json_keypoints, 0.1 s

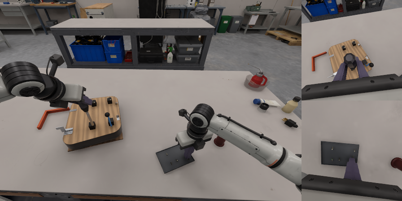R 449 -151 19, 0 0 -100, 34 -94 0, 0. L 555 288 230, 61 0 -79, 0 -100 0, 31. Base. Camera 155 3 592, 75 2 -66, 3 -100 0
{"right": {"points": [449.1, -150.6, 139.5, 445.8, -141.3, 19.4, 452.6, -160.1, 19.5]}, "left": {"points": [481.4, 287.8, 325.2, 554.5, 262.3, 230.0, 554.5, 312.9, 229.9]}, "base": [0.0, 0.0, 0.000]}

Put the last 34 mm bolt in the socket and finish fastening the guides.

{"right": {"points": [447.7, -150.8, 135.5, 444.5, -141.4, 15.5, 451.3, -160.3, 15.5]}, "left": {"points": [481.1, 286.4, 338.6, 553.5, 266.0, 242.9, 553.6, 307.1, 243.1]}}
